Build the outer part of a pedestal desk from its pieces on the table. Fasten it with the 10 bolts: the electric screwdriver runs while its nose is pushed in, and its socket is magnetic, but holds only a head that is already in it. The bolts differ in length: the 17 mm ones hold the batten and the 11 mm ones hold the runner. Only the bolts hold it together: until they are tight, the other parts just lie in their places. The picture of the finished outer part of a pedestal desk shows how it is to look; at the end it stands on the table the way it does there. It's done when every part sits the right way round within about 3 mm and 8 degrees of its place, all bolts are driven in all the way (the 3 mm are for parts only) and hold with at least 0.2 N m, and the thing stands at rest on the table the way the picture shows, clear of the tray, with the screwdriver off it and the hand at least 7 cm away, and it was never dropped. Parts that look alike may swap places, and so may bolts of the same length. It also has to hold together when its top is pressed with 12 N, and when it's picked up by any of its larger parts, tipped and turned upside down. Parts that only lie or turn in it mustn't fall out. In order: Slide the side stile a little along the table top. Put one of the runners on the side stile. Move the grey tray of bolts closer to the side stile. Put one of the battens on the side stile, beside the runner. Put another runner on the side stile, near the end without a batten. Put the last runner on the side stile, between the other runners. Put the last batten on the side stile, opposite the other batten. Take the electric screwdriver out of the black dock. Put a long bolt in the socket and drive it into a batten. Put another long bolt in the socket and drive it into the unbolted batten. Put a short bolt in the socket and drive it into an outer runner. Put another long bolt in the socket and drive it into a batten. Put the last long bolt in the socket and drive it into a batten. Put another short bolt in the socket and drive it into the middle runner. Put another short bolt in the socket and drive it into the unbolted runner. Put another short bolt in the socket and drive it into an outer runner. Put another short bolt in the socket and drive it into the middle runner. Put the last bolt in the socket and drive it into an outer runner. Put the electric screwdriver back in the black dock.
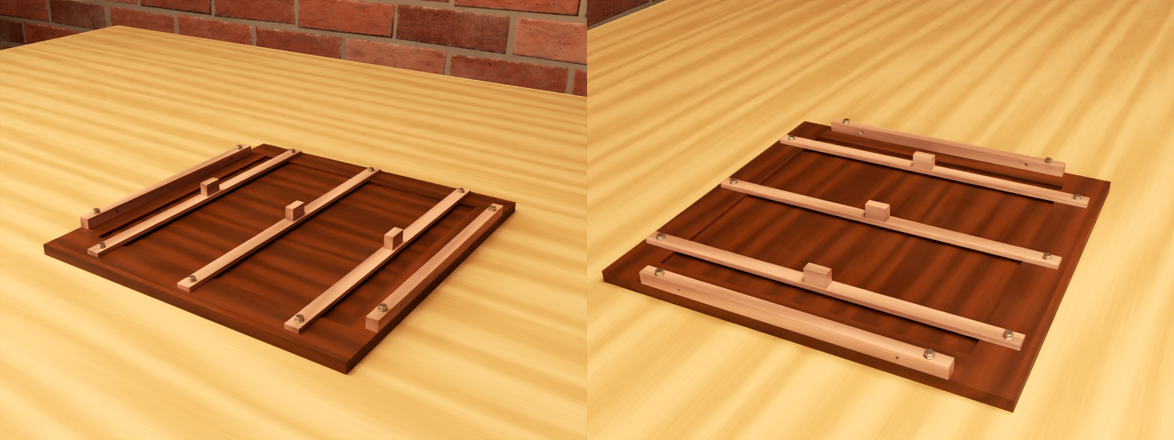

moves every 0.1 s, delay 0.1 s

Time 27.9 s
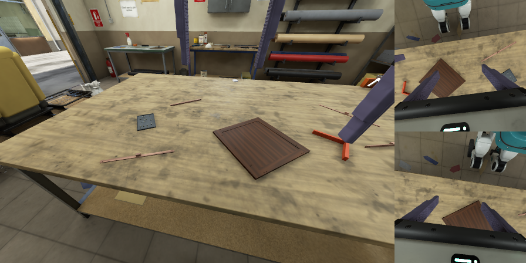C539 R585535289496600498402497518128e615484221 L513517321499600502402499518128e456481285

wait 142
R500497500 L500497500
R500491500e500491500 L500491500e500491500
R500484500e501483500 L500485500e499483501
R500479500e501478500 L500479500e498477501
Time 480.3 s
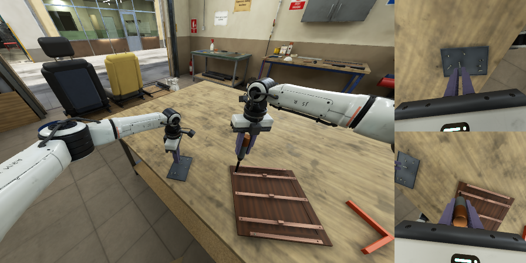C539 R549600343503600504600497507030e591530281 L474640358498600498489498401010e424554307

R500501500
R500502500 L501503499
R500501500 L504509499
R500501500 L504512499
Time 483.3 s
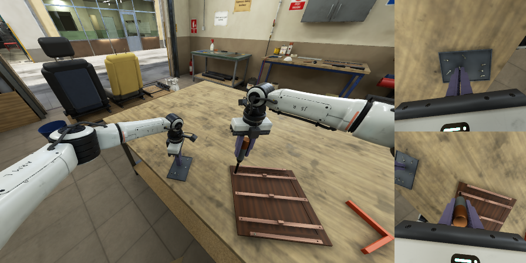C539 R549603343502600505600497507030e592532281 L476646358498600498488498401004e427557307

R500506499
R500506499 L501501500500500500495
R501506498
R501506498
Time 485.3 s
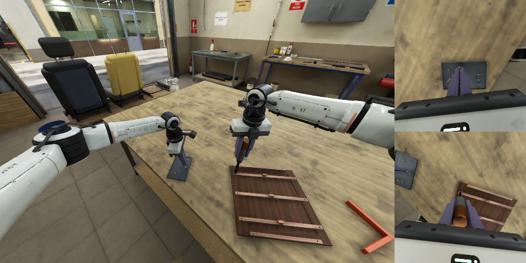C539 R549604343502600505600497507030e592533281 L486640355519598500491502400002e420557306

L535494488500497470500
L537492487499497470500e478521482
R501507499e499500500 L538491486499497470500
L537490486499497469500
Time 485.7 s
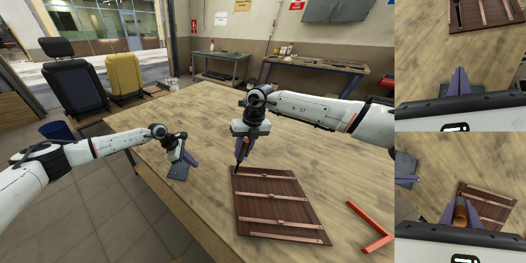C539 R549604343502600505600497507030e592532281 L503637349559580502497504400002e409564298

L535490486499498469500
L534490487499498470500
L535490488498498471500
L534489488498499471500
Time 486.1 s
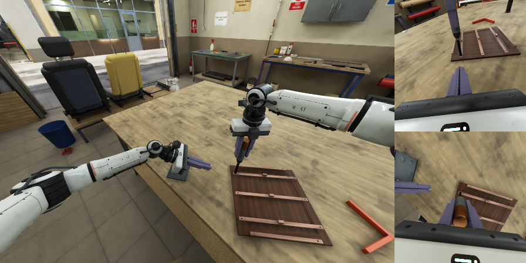C539 R549604343502600505600497507030e592531281 L520631342589546503502503400002e407580289

L531489488498499471500
R501507498 L526491491499498476500
L518494495500499488500
L512497498
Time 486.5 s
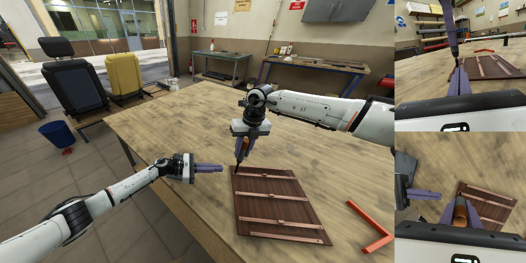C539 R549604343502600505600497507030e592531281 L533626338599511504504499400002e419598278

R501507499 L509498500
L506499501
L503500501
hold
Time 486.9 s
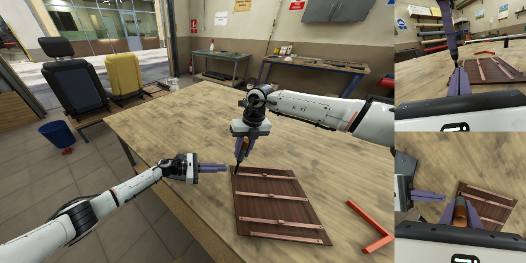C539 R549604343502600505600497507030e592532281 L537625338600509504504500400002e422598278

R501507498
hold
R501507499
hold
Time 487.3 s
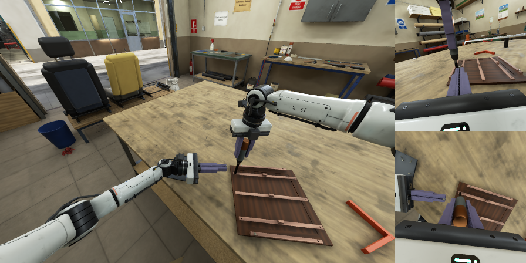C539 R549604343502600505600497507030e592531281 L537625338600509504504499400002e422598278

hold
R501508498
hold
hold
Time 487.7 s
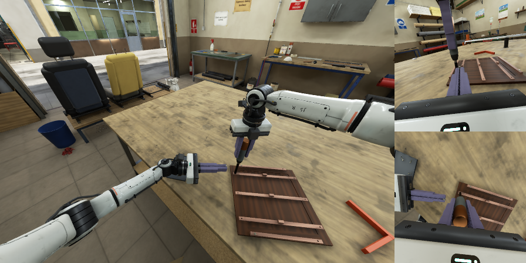C539 R549604343503600505600497507030e592532281 L537625338600509504504499400002e422598278

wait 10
R501506499
R500503499500500500500
R500500500
R500498500
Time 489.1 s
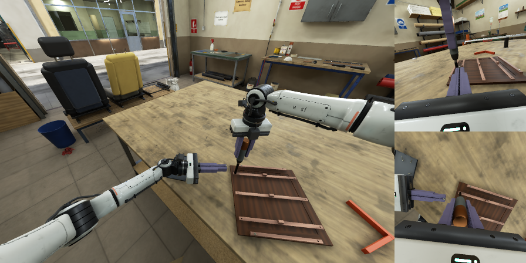C539 R549603343503600505600497507030e592531281 L537625338600509504504499400002e422598278

R498499499501500498500
R495500496504500495500
R491501494506500493500
R489502492507500491500
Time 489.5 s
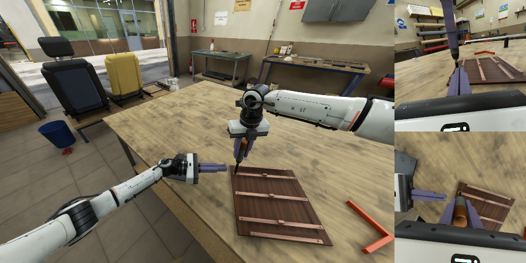C539 R547603342508599509599492507030e592530281 L537625338600509504504499400002e422598278

R488503492508500490500
R488504491508500490500
R488504492508500490500 L500500500
R489504492508500490500
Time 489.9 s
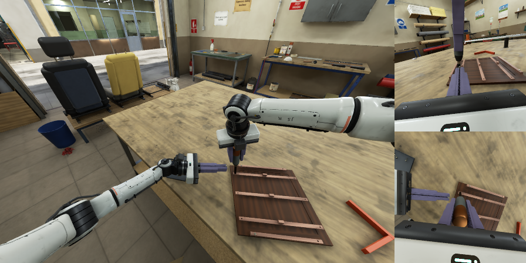C539 R541604337524595521597475504030e588526282 L537625338600509504504499400002e422598278

R490504493507500491500
R491504494506500492500
R494501496504500495500
R497498497502500497500
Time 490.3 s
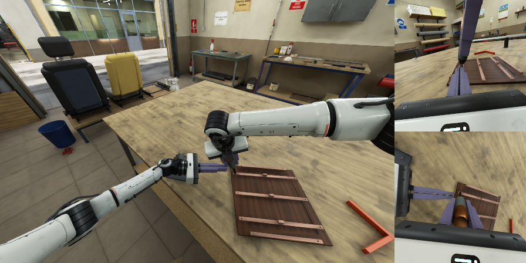C539 R536606333536588531592461501030e579524284 L537625338600509504504499400002e422598278

R499493499501500499500
R499489499
R500486499
R500484500
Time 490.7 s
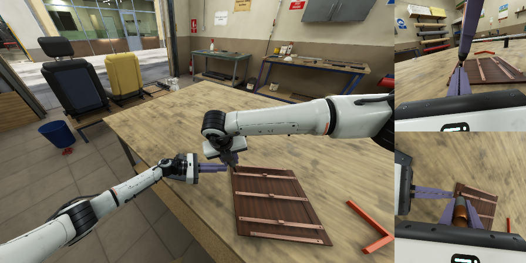C539 R536602333538587532592460500030e578522284 L537625338600509504504499400002e422598278

R499476501498500502500
R499466500495500507500
R498458501491500511500
R497454503489500513500
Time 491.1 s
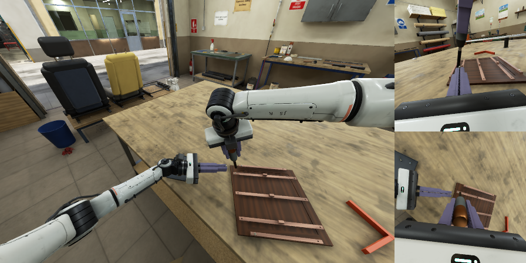C539 R536590333531591527594467502030e581518282 L537625338600509504504499400002e422598278

R496456506488500515500
R497459510488500515500
R498478510489500513500
R497506508493500509500
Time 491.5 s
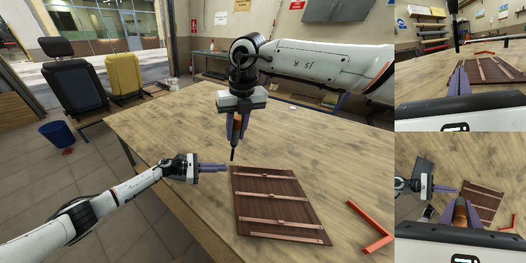C539 R535573336512599511599487506030e584514280 L537625338600509504504499400002e422598278

R498519504497501505500
R500514501
R500506500500500500500
hold
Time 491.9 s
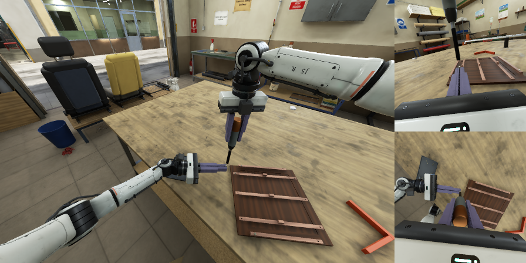C539 R535578339502600504600497506030e584519282 L537625338599509504504499400002e422598278

hold
hold
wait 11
L500499500
L501497499
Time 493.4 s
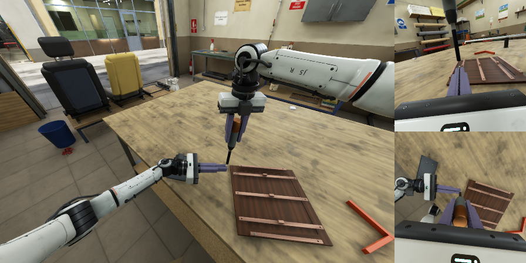C539 R535578339503600504600497506030e584519282 L537625338600509504504499400002e422598278

L502496499
L501495499
L500494500
L500494500
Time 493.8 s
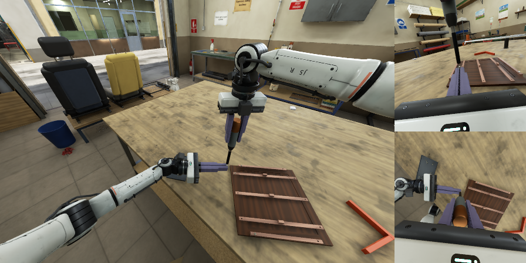C539 R535578339503600504600497506030e584519282 L538623337599509504504499400002e421598278

L500495499
L500495500
L500496500
L500496500
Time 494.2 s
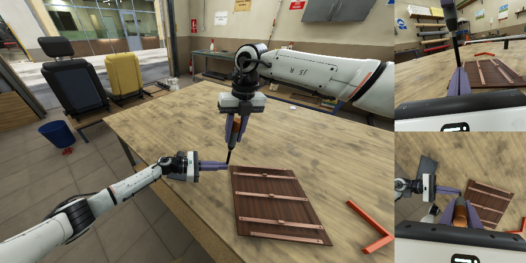C539 R535578339503600504600497506030e584519282 L538621337599509504504499400002e420597279

L500496500
L500496500500500499500
L500496500
L500496500
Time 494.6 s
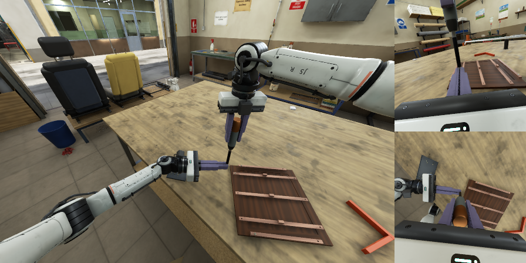C539 R535577339503600504600497506030e584519282 L538620337599510504504499400002e419597279

L500496500
L500495500
hold
L500496500500500497500
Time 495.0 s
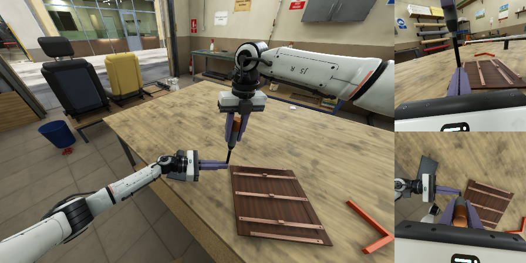C539 R535577339503600504600497506030e584519282 L537620337599510504504499400002e419597279

L501495500500500496500
L501495500501500496500
L501497500501500496500
L501500500500500496500
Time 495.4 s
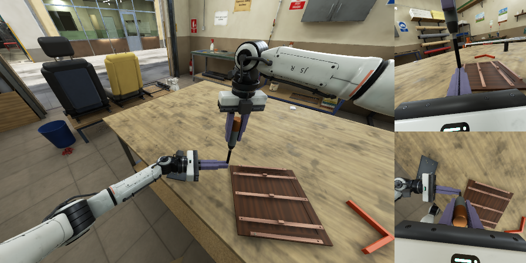C539 R535577339503600504600497507030e583519282 L538619338600506504504500400001e420598278

L501502500
L500503500
L500503499
hold
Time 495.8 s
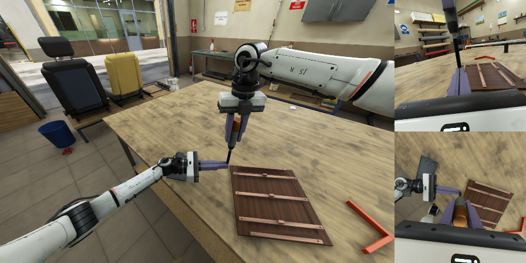C539 R535578339503600504600497506030e584519282 L538620338600503504504499400001e422599277

hold
hold
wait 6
R500499500500500501500
hold
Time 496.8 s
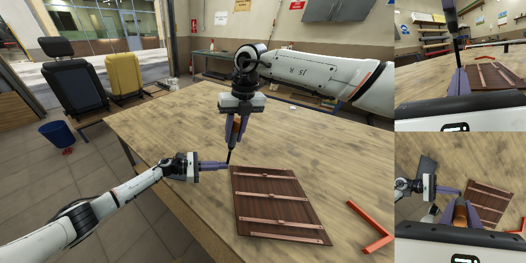C539 R535578339503600504600497506030e584519282 L538620338600503504504499400001e422599277

hold
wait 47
L500500500500500500514
L500500500500500500509
hold
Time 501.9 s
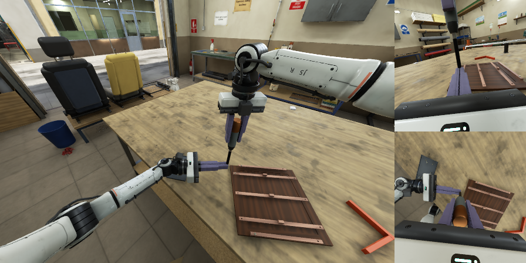C539 R535578339503600503600497506030e584520282 L538620338600503504504499400001e422599277

hold
hold
hold
L499500500
L494501500
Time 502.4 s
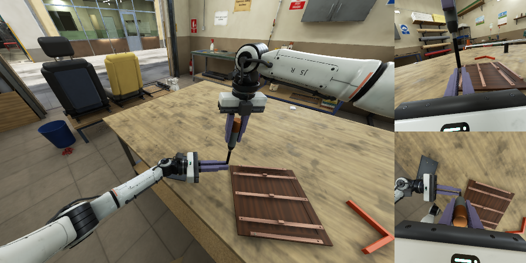C539 R535578339502600503600498506030e584520282 L538620337600503504504499400010e422599277

L487503499
L483504499
R501499500 L483504500500500501500
R510500501 L487502502502500506500
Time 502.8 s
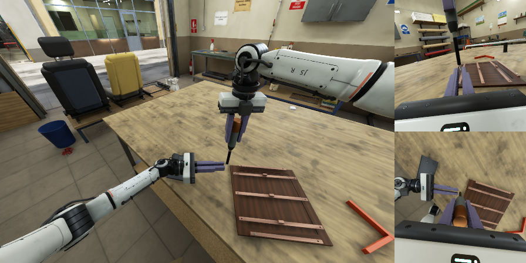C539 R535578339502600503600498506030e584520282 L534621337600503504504499400010e419599276

R521502502 L490501505505500513500
R534504504 L489500508507500521500
R543506506 L485501510509501526500
R548506506 L483501511510502528500
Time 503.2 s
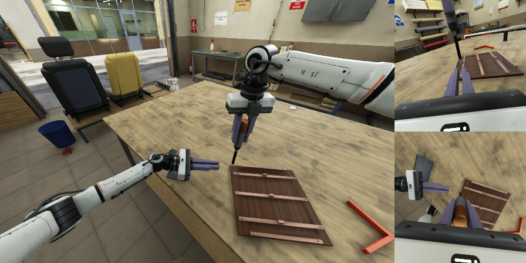C539 R541579340502600504600497507030e589521280 L528622339598517504504505400010e411592280

R548506505 L483501511509503529500
R548506505e520502490 L482501511508504529500
R547507506 L481501510508505529500
R547506506 L481501509507506529500
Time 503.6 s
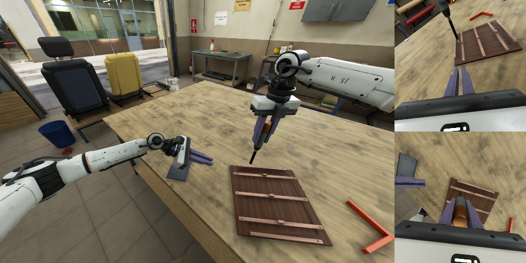C539 R565583343502600503600498506030e600523276 L518624345579560507493520402010e405571293

R548506505 L481502509506506529500
R548505504 L481501509505507529500
R547506504 L481501509504508529500
R547506505 L478500511505510528500
